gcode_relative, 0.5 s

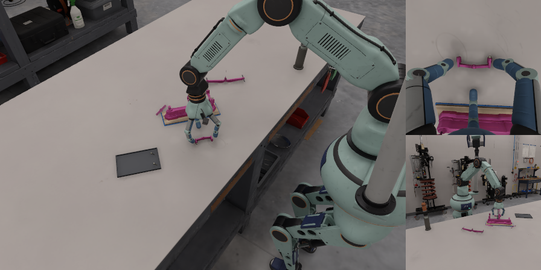R 465 165 21, -15 4 -99, 91 39 -12, 81, tips 0 -50 147, 43 25 146, -40 23 145. Base. Camera -13 787 836, 42 -55 -73, -80 -60 -1

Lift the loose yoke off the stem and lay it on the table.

G91 G1 X0.0 Y-0.8 Z17.4 A0.0 B0.0 C0.0 S95.2
M100 (middle) -0.4 0.9 -0.2
